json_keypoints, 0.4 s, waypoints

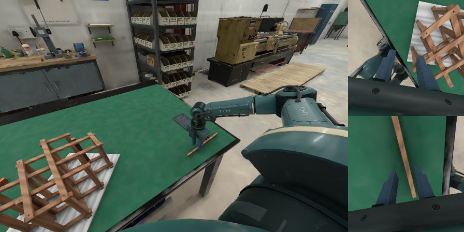R 391 -395 37, -8 -1 -100, -99 -8 8, 30. L 400 289 273, 0 0 -100, 76 -64 0, 37. Base. Head -35 38. Camera 100 -49 565, 65 -45 -61, -57 -82 0
{"right": {"points": [401.2, -393.7, 156.8, 415.9, -392.7, 35.1, 366.3, -396.6, 39.3]}, "left": {"points": [400.0, 289.0, 393.1, 422.1, 270.8, 273.2, 378.7, 307.3, 273.1]}, "base": [0.0, 0.0, 0.000], "head": [-0.603, 0.662]}

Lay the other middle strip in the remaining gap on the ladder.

{"right": {"points": [387.1, -396.9, 135.4, 411.5, -394.8, 15.3, 361.6, -398.8, 15.6]}, "left": {"points": [400.6, 288.9, 393.1, 422.7, 270.7, 273.2, 379.3, 307.3, 273.1]}, "base": [0.0, 0.2, 0.000]}
